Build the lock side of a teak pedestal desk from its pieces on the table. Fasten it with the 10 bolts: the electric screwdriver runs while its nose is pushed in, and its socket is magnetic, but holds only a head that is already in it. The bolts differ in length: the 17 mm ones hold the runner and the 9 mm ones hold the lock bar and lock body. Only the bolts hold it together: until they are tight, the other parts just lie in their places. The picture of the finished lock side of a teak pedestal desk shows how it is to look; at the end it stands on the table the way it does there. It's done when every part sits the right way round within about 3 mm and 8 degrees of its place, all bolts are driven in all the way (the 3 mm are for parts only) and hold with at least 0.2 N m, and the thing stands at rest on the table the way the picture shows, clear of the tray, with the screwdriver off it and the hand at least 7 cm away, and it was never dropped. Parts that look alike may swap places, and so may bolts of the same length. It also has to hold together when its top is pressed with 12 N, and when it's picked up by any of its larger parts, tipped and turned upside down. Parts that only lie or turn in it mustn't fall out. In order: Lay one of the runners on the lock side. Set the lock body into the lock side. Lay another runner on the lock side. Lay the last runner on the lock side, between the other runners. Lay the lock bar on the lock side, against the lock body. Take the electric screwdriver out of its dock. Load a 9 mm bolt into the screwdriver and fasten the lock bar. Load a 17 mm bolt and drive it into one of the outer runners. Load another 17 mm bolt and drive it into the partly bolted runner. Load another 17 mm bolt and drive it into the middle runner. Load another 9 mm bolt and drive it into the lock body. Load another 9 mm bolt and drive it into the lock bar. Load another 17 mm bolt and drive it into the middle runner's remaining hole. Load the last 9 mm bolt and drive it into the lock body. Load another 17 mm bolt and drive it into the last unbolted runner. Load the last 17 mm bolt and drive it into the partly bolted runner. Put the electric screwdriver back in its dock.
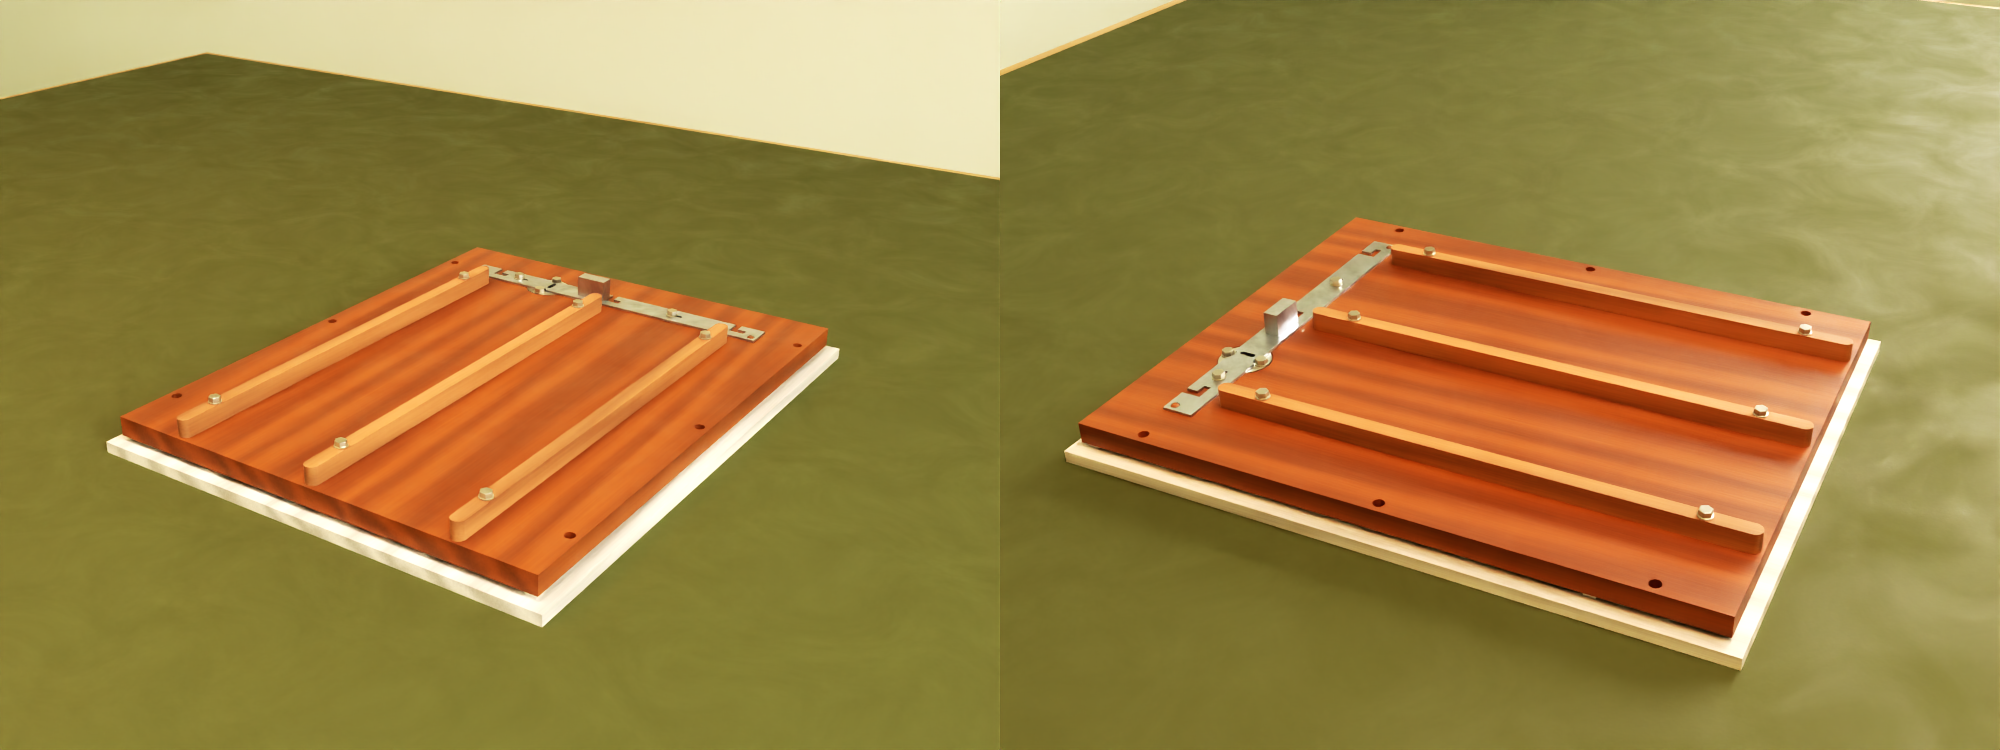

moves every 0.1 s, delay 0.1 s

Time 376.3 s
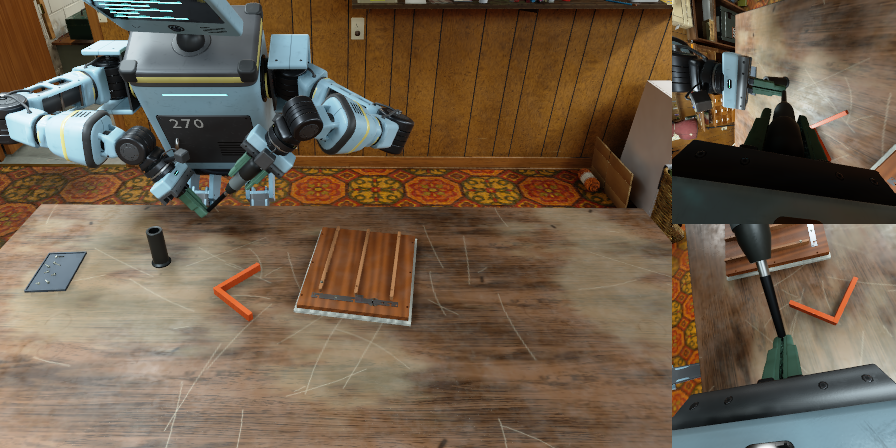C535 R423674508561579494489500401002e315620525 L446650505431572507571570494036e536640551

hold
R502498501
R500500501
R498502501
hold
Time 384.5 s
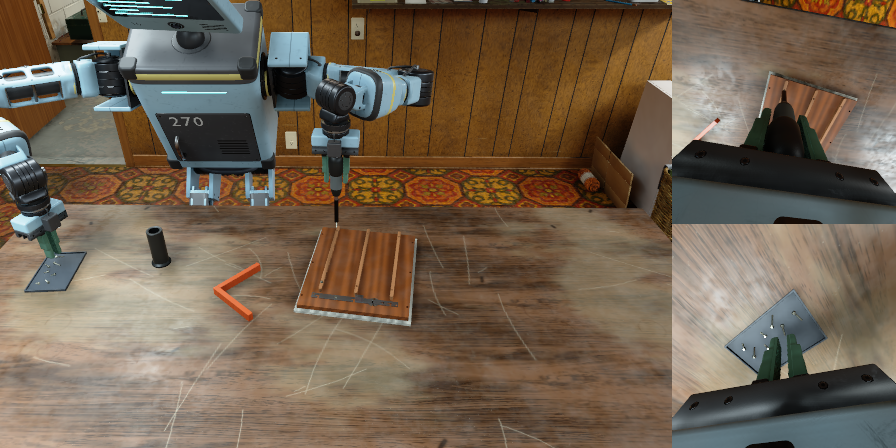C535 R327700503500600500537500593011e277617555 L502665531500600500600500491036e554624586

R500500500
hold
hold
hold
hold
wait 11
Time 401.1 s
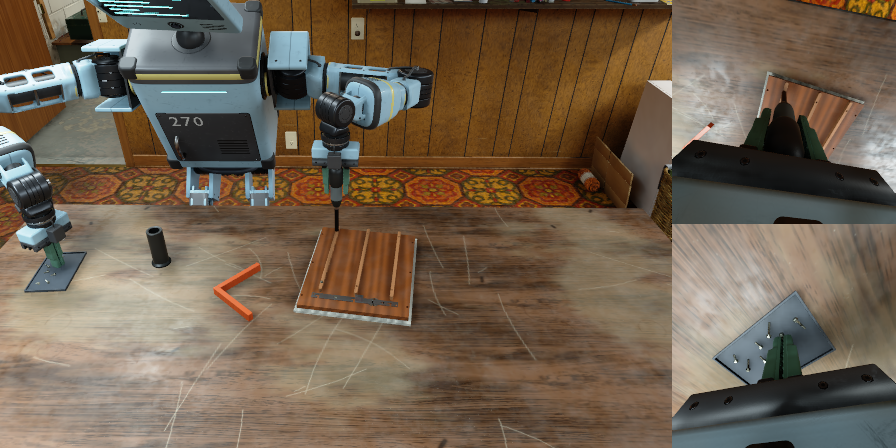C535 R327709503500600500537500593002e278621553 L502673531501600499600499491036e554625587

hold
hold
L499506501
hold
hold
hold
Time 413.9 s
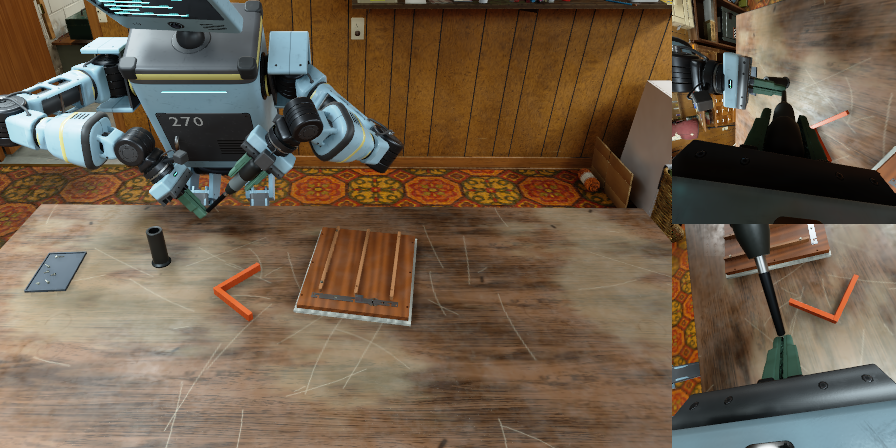C535 R423675508560579494490501401002e314621525 L446650505430571507571570493036e529651549

hold
hold
R503497500
R502497500
R500499501
R499501502
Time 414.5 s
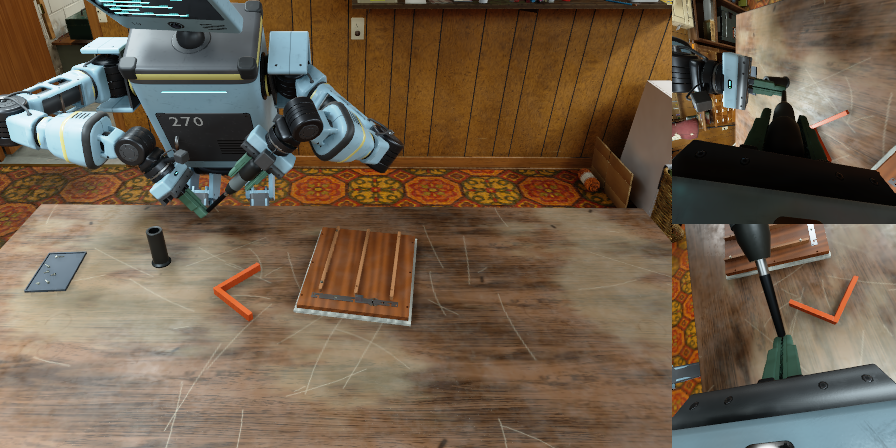C535 R423674508561579494490501401001e314621525 L446650505430571507571570493036e529652549

R500501501
hold
hold
hold
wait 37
R500500501500500500514
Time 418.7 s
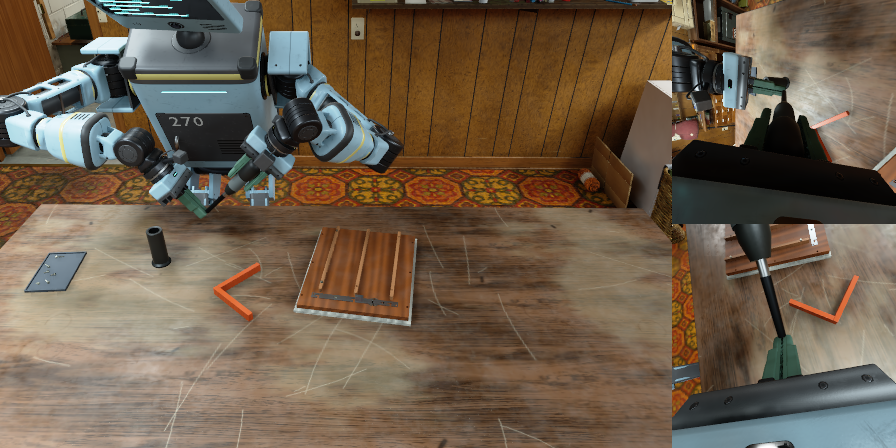C535 R423675508561579494490500401001e314622526 L446651505430571507571570493036e529652549

R500500501500500500506
hold
hold
R500500500500500499506
R496501500 L502498500
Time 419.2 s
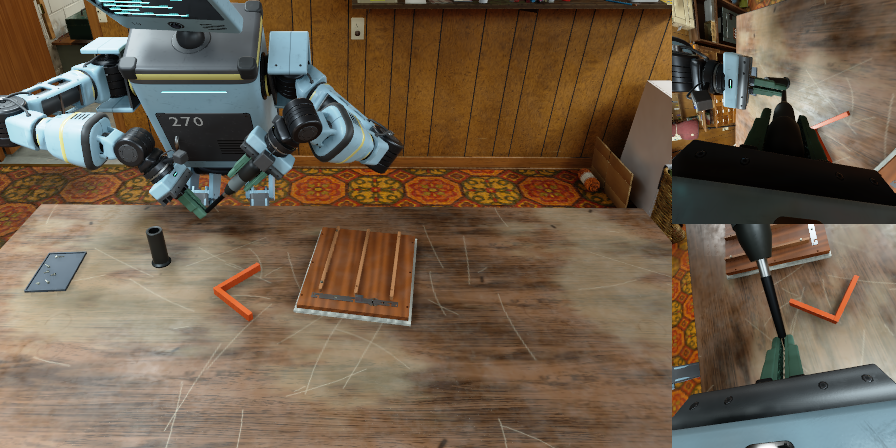C535 R422675508561579494490500401005e314622526 L446651505430571508571571493036e529652549

R490502500500499501500 L506495499
R480503500499499503500 L513494497502498497500
R472502498499498504500 L521495493504495494500
R465500497499497505500e477493512 L528498490506492492500
R459499496499497506504 L534500487507489490500
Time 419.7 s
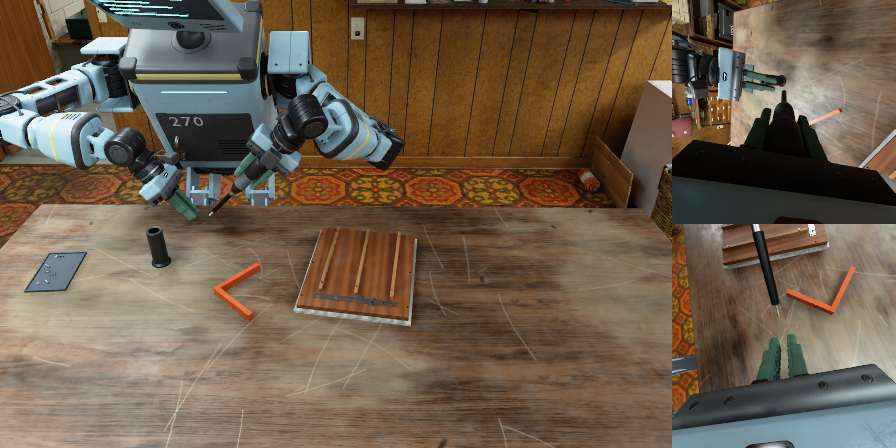C535 R410675507557582495493498400011e305621530 L454649503435576507576565503036e531648550

R454499494498496508500 L539505484508486486500
R448499492498495509497 L544509480510484483500
R446500492499495510500e474492520 L546510478510482483500e505481499
R447501494499495510500 L546509478508480483500e507476500
R448502495499495510500 L546509479506480483500e508473501
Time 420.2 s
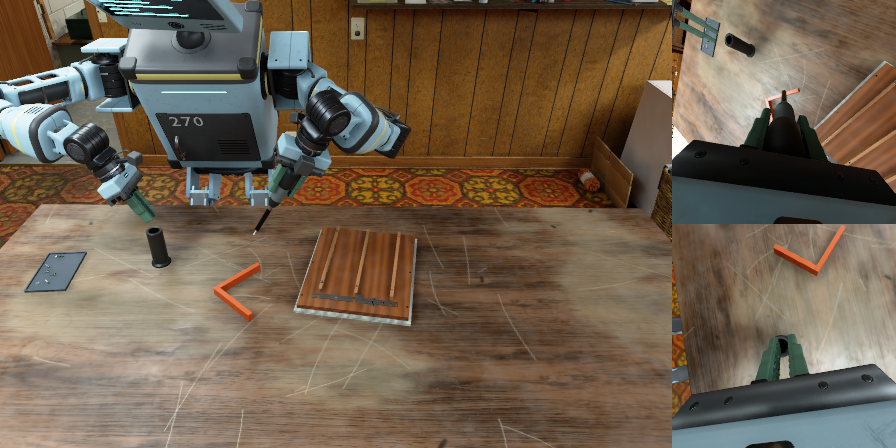C535 R386675504545589496501495400012e290617540 L475653493455589505585541533036e535638550

R447502494499495510500 L547509479506479483500e505475500
R447501493499495510500 L547508479505479483500e502478499
R447500491499495510503 L546508479503479483500
R449501491499495509500 L543509481501480484500
R452502492500495509496 L538510483501483486500
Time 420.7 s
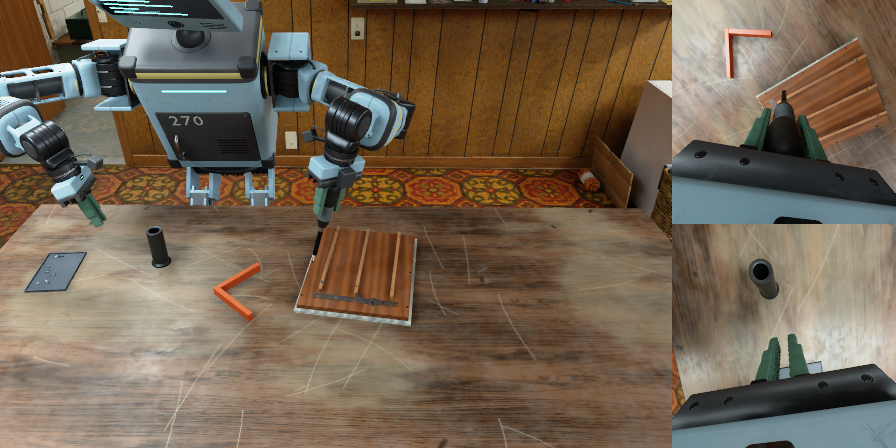C535 R357676500529596497511494401015e280616551 L501658482484599501573511568036e536628549

R452504493500495509500 L530511486500486489500
R451508494500495510500 L522511488500489492500
R455517495500495510500e494501509 L512510493500494495500
R461525495500495510500 L504507497
R470531495500495509500 L501504499499499499500
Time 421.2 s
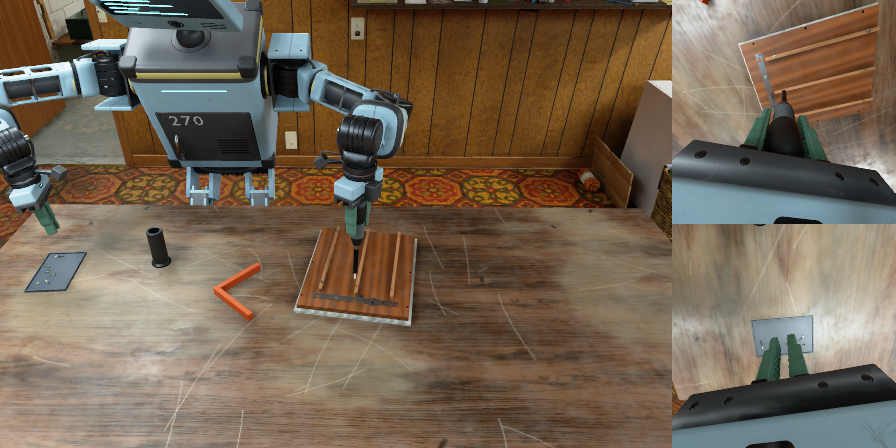C535 R331681496513599499522496403012e276617556 L513664476500600501558500581036e534628548

R478536497501495507500
R484533498500496506500
R488529498500498505500
R494520499500499503500
R498511500
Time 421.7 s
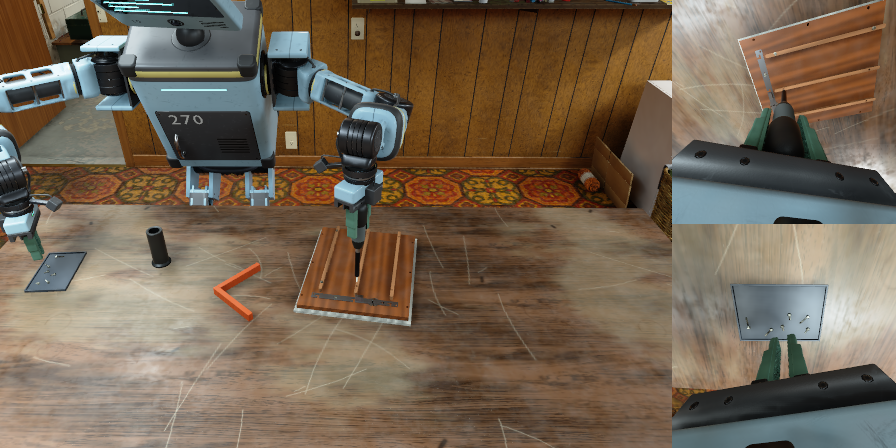C535 R321698495501600501529500404012e278622555 L514665476500600500558500582036e534628548

R500505501
hold
R500500500
hold
hold
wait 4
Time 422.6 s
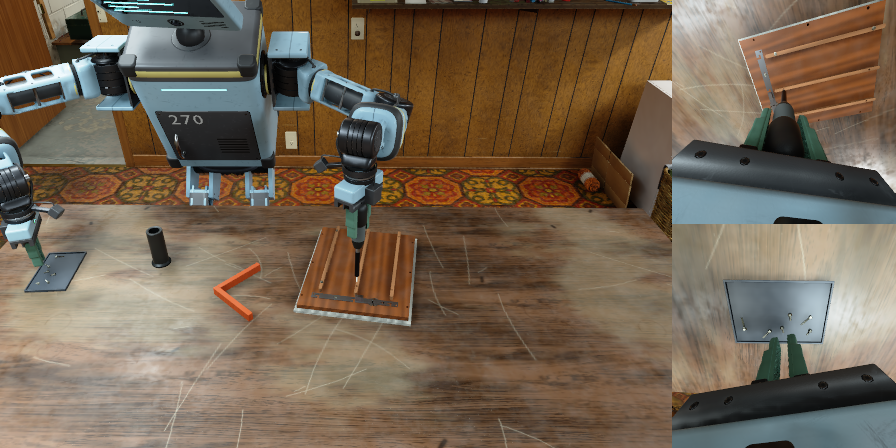C535 R321700495501600500529500404012e278623555 L514665476500600500558500582036e534628548

hold
hold
hold
hold
hold
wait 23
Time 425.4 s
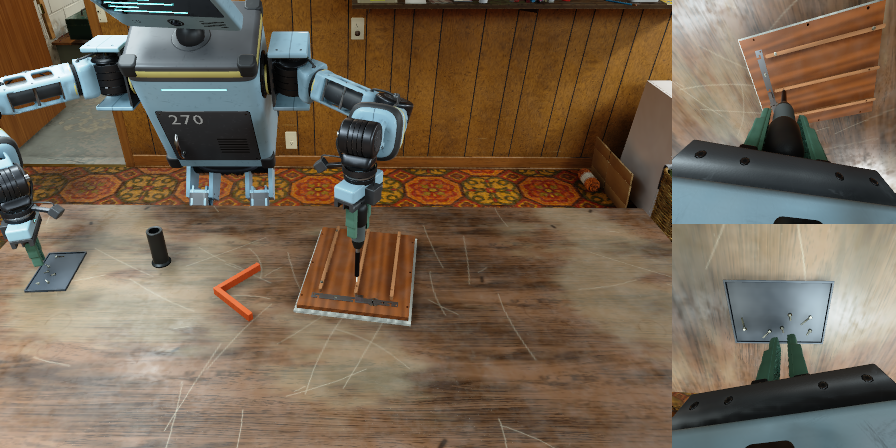C535 R321700495501600500529500404012e278623555 L514665476500600500558500582036e534628548

hold
hold
hold
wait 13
R500502500 L500500500
R500505501
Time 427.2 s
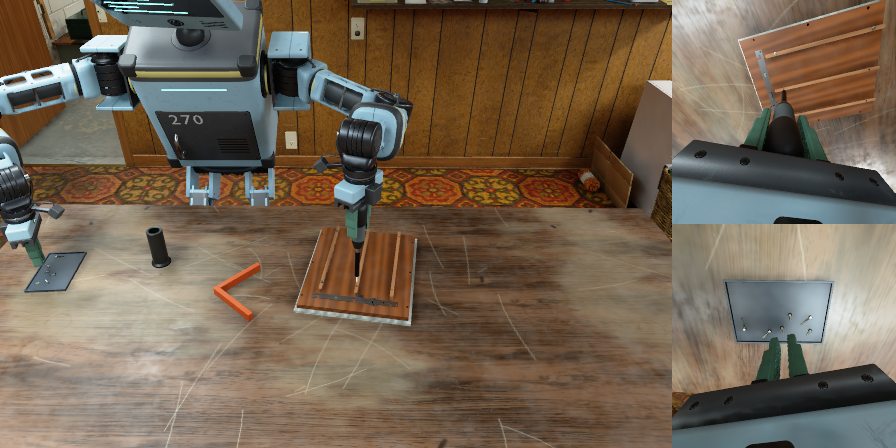C535 R321700495501600500529500404012e278623554 L514665476500600500558500582036e534628548

R500506501 L499501500
R500506501 L499501499
R500506500 L500501500
R500506500 L500501500
R500505500 L500501500
